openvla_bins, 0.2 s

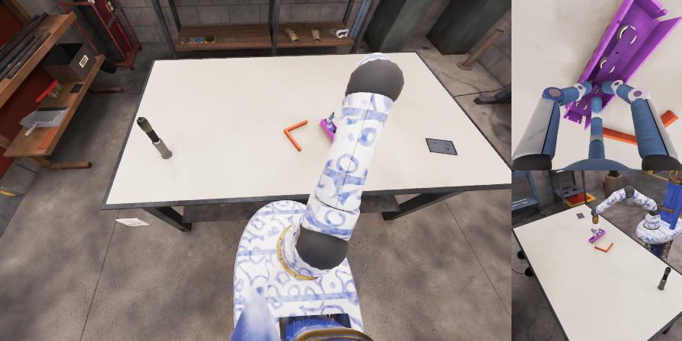R 365 -181 851, 2 48 88, -93 32 -15, 19, tips 0 -17 147, 15 9 146, -16 9 146. Base. Camera 701, 0 -48 -88

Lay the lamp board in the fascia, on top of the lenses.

128 126 125 128 128 128 35 128 128 128 128 128 128 128 128 128 128 128 128
